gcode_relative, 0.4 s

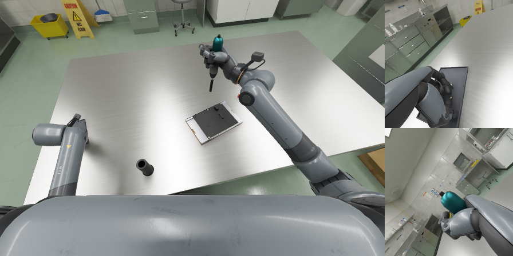R 564 -18 319, 4 100 2, 100 -5 2, 0, tips 38 59 105, 24 38 69, 6 37 69, -13 33 63. L 425 528 1, 16 -11 -98, -42 -91 4, 0, tips 17 -34 107, 25 -58 109, 6 -44 75, -13 -40 67. Base. Head 0 60. Camera 117 -1 611, 50 0 -87, 0 -100 0

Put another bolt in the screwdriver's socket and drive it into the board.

T2 G91 G1 X-0.6 Y-0.1 Z-0.6 A0.0 B0.0 C0.0 S0.1
T2 M100 (thumb) 1.6 -4.3 -1.6
T2 M100 (index) 0.0 4.3 -2.5
T2 M100 (middle) 0.0 0.0 -4.0
T2 M100 (ring) 0.1 -0.1 -3.8
